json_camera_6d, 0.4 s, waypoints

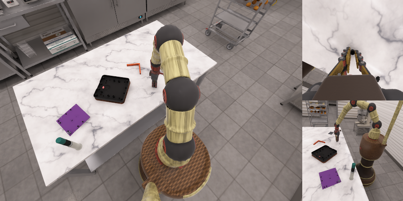R 33 -140 1152, -1 49 87, 24 -85 47, 15. Base. Camera 977, 0 -48 -88
{"arm": {"position": [0.033, -0.140, 1.152], "rotation": [-0.971, -0.213, 0.109, 0.239, -0.848, 0.473], "gripper": 0.015}, "base": [0.000, 0.000, 0.000]}

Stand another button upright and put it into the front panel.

{"arm": {"position": [0.025, -0.154, 1.128], "rotation": [-0.974, -0.202, 0.102, 0.227, -0.850, 0.475], "gripper": 0.008}, "base": [0.000, 0.000, 0.000]}
